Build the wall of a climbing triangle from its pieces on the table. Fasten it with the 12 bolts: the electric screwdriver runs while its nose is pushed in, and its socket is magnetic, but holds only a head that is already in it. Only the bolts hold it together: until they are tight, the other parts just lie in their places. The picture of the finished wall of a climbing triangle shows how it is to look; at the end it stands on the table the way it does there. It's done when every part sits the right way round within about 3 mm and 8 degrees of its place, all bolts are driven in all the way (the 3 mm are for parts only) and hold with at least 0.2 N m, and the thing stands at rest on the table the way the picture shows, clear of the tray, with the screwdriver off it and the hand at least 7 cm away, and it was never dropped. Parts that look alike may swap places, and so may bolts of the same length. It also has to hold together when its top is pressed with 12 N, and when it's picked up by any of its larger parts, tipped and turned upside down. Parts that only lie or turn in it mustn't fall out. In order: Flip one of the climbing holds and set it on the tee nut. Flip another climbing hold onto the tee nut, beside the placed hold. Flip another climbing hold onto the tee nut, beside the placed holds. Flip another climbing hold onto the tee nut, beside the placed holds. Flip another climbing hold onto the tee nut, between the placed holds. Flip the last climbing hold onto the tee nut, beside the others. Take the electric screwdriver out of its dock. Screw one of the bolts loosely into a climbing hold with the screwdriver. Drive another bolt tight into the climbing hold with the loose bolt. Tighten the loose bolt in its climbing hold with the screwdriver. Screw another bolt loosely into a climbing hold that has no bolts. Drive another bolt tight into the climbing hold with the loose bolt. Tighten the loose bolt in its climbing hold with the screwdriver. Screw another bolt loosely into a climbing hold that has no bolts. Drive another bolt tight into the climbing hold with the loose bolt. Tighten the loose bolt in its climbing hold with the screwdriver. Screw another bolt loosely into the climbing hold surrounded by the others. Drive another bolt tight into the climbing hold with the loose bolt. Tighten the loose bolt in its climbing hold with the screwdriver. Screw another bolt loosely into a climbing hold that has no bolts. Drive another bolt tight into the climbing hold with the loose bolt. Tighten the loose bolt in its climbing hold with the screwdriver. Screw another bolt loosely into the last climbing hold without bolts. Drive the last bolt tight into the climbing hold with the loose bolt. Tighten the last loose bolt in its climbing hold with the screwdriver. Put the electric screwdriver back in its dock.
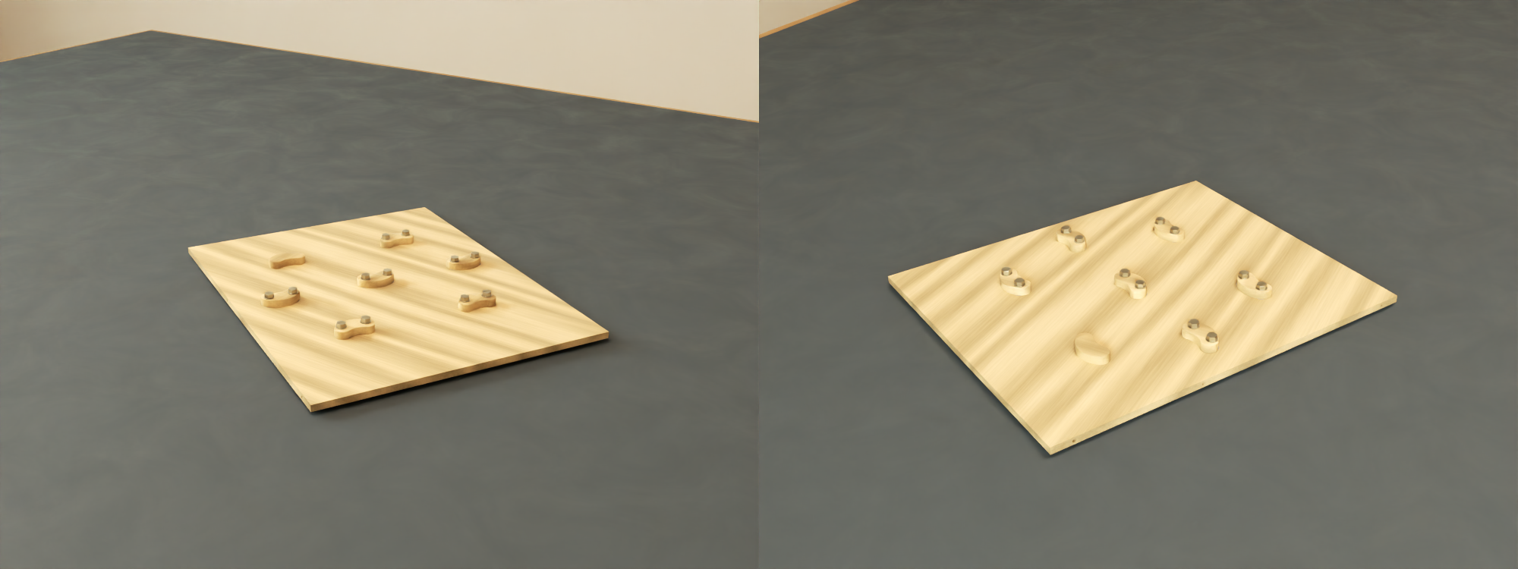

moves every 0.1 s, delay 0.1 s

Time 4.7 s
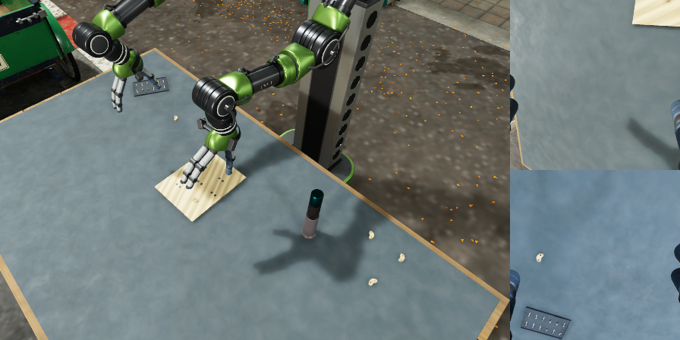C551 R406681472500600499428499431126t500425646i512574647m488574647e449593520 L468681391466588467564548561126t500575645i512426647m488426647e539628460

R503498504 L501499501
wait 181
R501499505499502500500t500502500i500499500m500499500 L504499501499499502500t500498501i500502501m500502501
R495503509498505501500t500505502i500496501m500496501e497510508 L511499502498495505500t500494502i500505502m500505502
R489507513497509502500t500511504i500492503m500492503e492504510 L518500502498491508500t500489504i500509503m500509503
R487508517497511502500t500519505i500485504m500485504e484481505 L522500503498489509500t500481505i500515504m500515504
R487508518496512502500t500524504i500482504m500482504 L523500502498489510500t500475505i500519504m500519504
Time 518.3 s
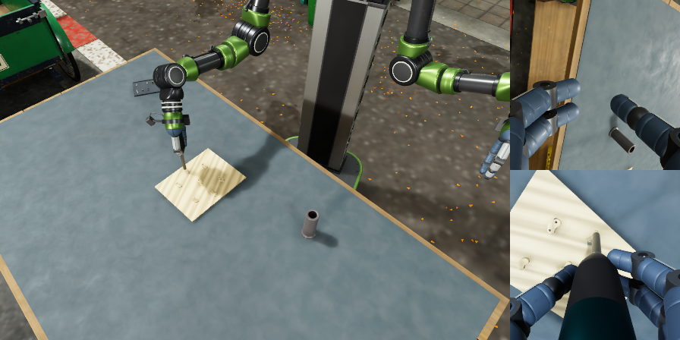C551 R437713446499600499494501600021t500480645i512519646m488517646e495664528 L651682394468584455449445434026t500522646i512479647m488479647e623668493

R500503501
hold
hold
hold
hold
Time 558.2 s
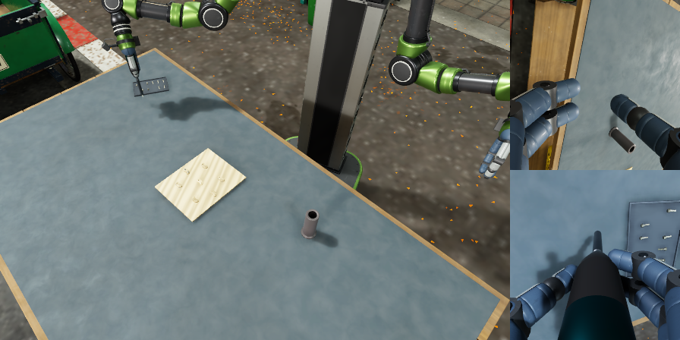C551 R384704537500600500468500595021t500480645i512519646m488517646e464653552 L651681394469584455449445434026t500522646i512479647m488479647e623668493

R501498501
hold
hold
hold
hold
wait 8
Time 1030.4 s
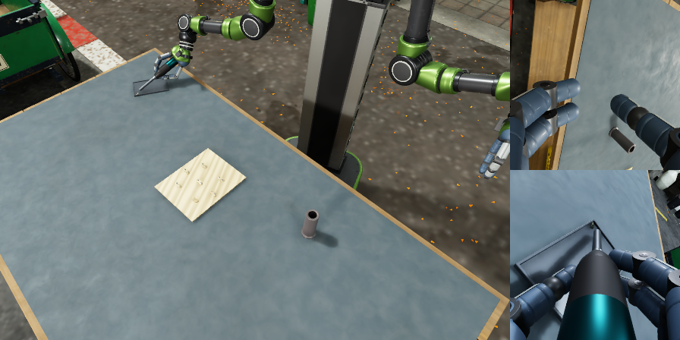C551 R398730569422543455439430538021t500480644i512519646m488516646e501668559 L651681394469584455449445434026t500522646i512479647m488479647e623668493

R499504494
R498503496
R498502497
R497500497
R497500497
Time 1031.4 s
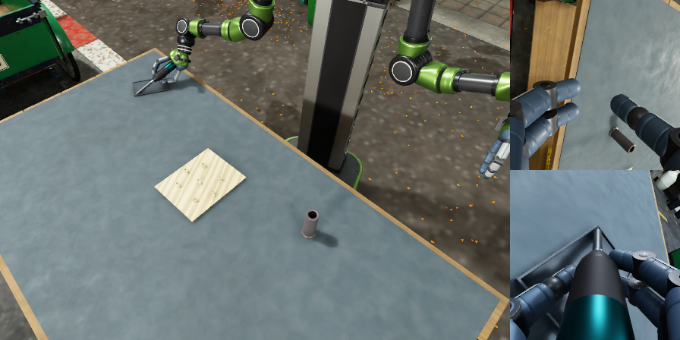C551 R396732565422543455439430539021t500480644i512519646m488516646e500667559 L651681394468584455449445434026t500522646i512479647m488479647e623668493

R501499497494503496500
R501499498486508491500
R500499498475513485500
R500499498467517480500
R500499499462520477500
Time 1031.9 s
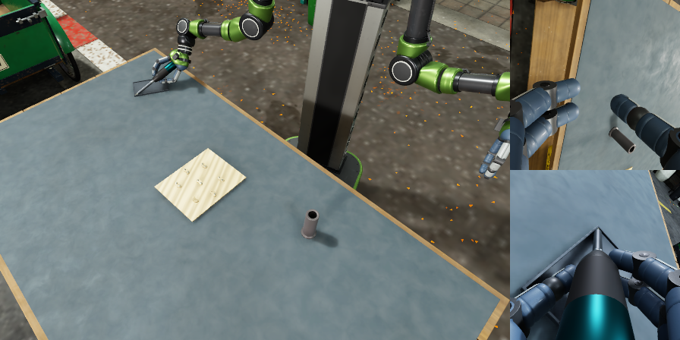C551 R397732565422544456438440550021t500480644i512519646m488516646e500667560 L651681394468584455449445434026t500522646i512479647m488479647e623668493

R500498499460521475500
R500498499458522475500i500482493
R500498499458522475500
R501499499458523475500
R500499499459522475500
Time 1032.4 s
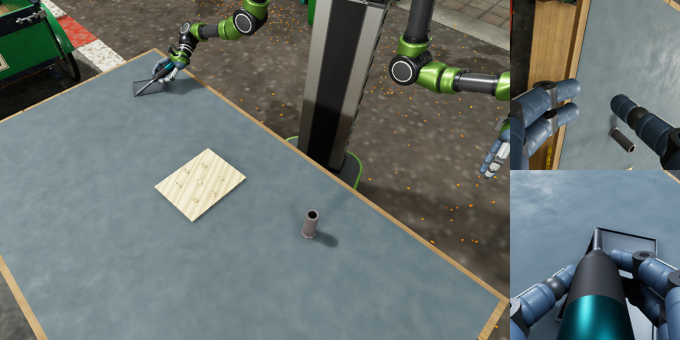C551 R396731564422544454447495585021t500480644i512519646m488516646e494665564 L651681394468584455449445434026t500522646i512479647m488479647e623668493

R500499499459522475500
R500498500459522475500
R500498500464520478500
R501498501471516482500
R502499501485508491500
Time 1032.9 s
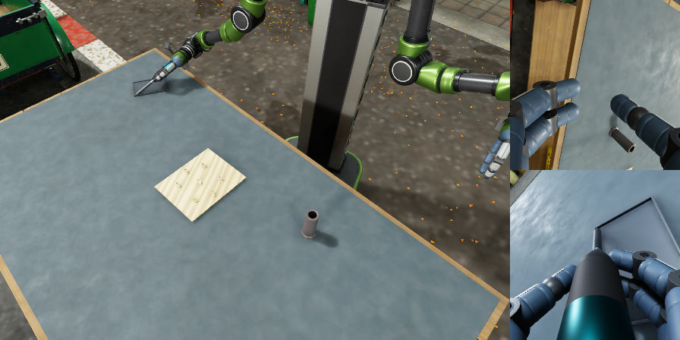C551 R396731564423543453482555581021t500480644i512519646m488516646e492665566 L651681394468584455449445434026t500522646i512479647m488479647e623668493

R503500501499501499500
R503500501514492508500
R502501501527486516500
R501501502533482519500
R500500501534482520500
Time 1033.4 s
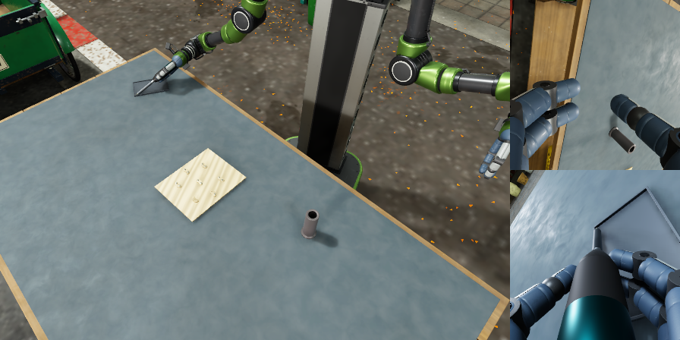C551 R397731564423543453483556581021t500480644i512519646m488516646e493665566 L651681394468584455449445434026t500522646i512479647m488479647e623668493

R499500501532482519500
R498500500531483518500
R498500500533482519500
R499500501536480520500
R500500502539479522500
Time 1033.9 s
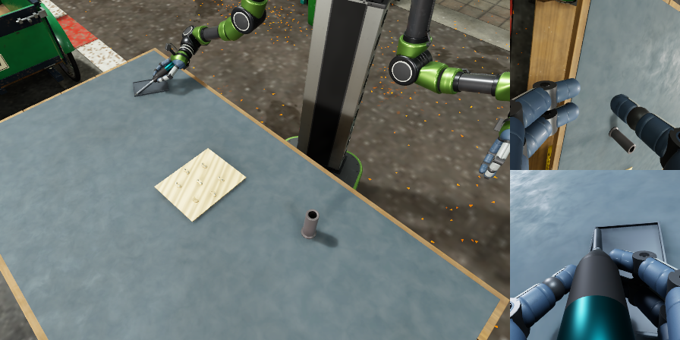C551 R396732564422543454453509588021t500480644i512519646m488516646e493665565 L651681394468584455449445434026t500522646i512479647m488479647e623668493

R500500502540478523500t500519492
R499499502541478524500
R499498502541478524500
R500497502535481520500
R500496502526486514500
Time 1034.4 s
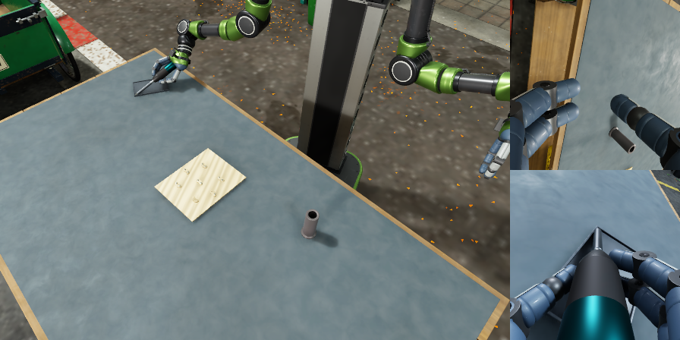C551 R396732564422543455438451561021t500480644i512519646m488516646e498667561 L651681394469584455449445434026t500522646i512479647m488479647e623668493

R501494503515492508500
R503493503508496504500
R504491502503499501500
R504489500501501499500
R503484495500505494500
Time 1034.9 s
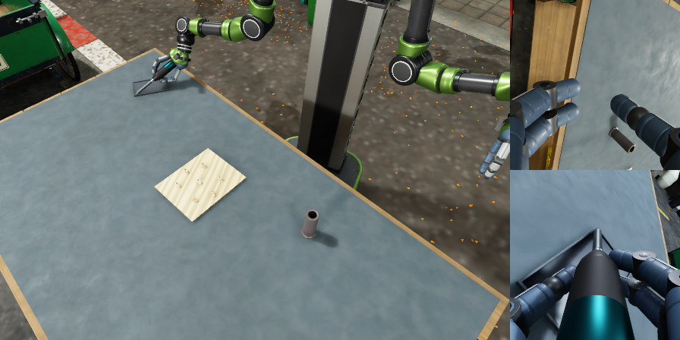C551 R397730565422544455439431539021t500480644i512519646m488516646e502668558 L651681394469584455449445434026t500522646i512479647m488479647e623668493

R503479488500509489500
R502474480500515482500
R500470473500519476500
R497468468500523472500
R495468466500525469500
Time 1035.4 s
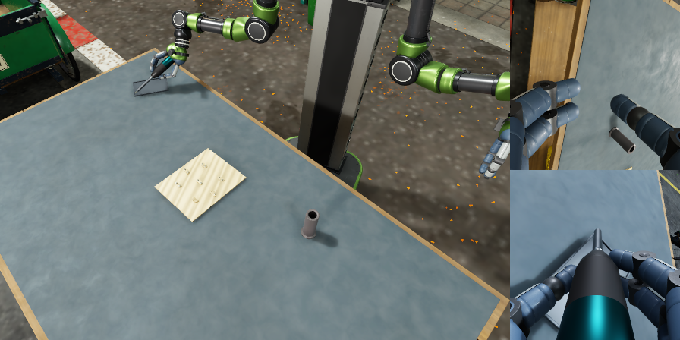C551 R397723560425557466434441547021t500480644i512519646m488516646e505668555 L651681394469584455449445434026t500522646i512479647m488479647e623668493

R490468465500527467500
R486468465500528466500
R480469465500530464500
R476470465500531462500
R472474467500532461500
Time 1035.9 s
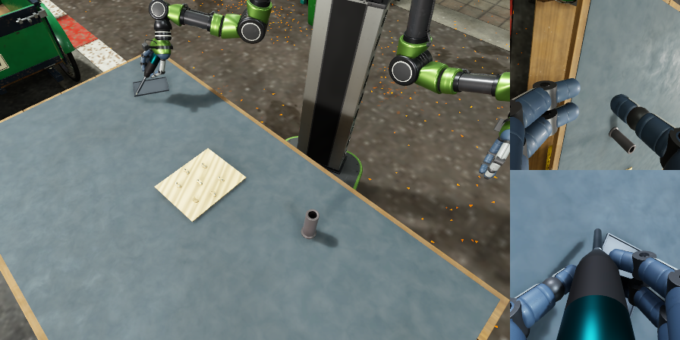C551 R393712547448585489436471571021t500480644i512519646m488516646e495667554 L651681394468584455449445434026t500522646i512479647m488479647e623668493

R470477470500531461500
R473482476500528465500
R478486482500523472500
R487490489499515481500
hold
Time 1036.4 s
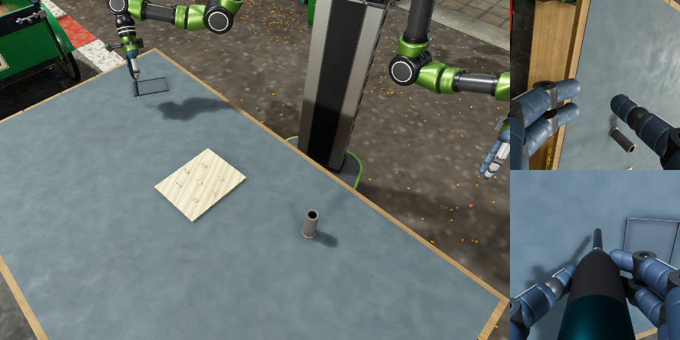C551 R383705536493600500461497592021t500480644i512519646m488516646e466655552 L651681394469584455449445434026t500522646i512479647m488479647e623668493

hold
R500497500
hold
hold
hold
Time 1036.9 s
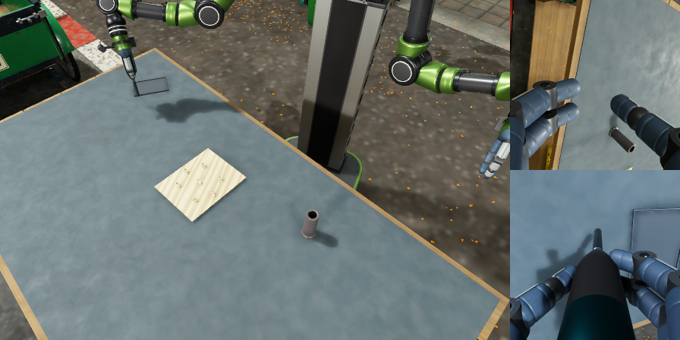C551 R381704535502600499468501595020t500480644i512519646m488516646e460651551 L651681394469584455449445434026t500522646i512479647m488479647e623668493

R501498501
hold
hold
hold
hold
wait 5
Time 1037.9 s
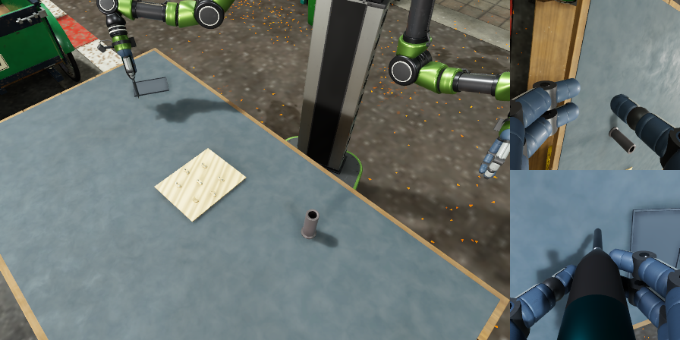C551 R381704535501600499468501595020t500480644i512519646m488516646e460651551 L651681394469584455449445434026t500522646i512479647m488479647e623668493

hold
hold
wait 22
R503498499
R508498493500501500500
R515499484
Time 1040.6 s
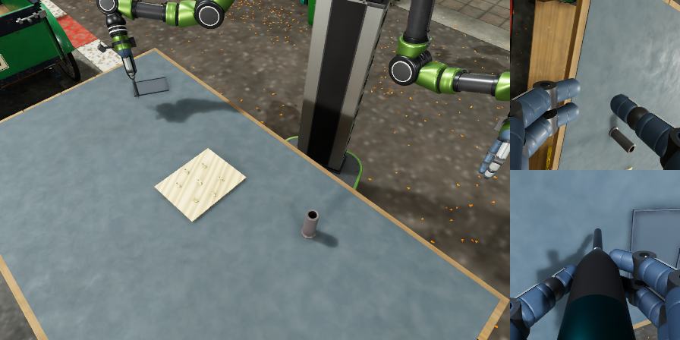C551 R381704535501600499468501595020t500480644i512519646m488516646e461651551 L651681394469584455449445434026t500522646i512479647m488479647e623668493

R524498472500502500500
R531497461500503500500
R538497453500503500500
R542497448500504500500
R544498446500504500500
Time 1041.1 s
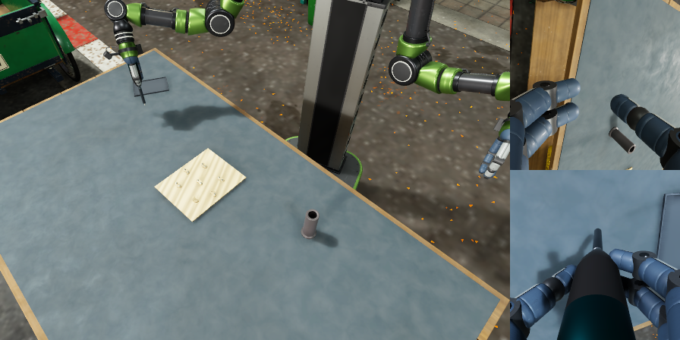C551 R391704522502600500471501596020t500480644i512519646m488516646e469656547 L651681394469584455449445434026t500522646i512479647m488479647e623668493

R544499444500504500500
R544500444500504500500
R544500445499504500500
R545500445499504500500
R545500445499503500500
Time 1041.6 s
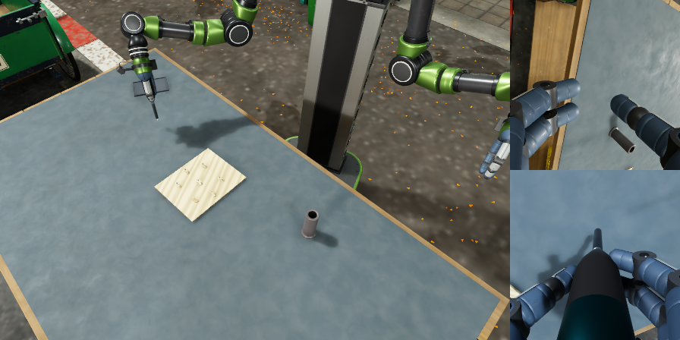C551 R407704500501600500476500597020t500480644i512519646m488516646e482662542 L651681394469584455449445434026t500522646i512479647m488479647e623668493

R545498445499503500500
R544498445499503500500
R544498445499504500500
R544499445499504500500
R544500445499504500500
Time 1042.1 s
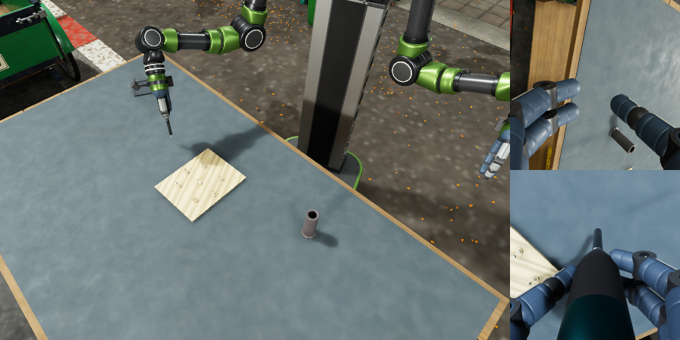C551 R423704478501600500480501598020t500480644i512519646m488516646e492665538 L651682394469584455449445434026t500522646i512479647m488479647e623668493

R544500445499504500500
R544500445499504500500
R544500445499504499500
R545500446499504499500
R545499446
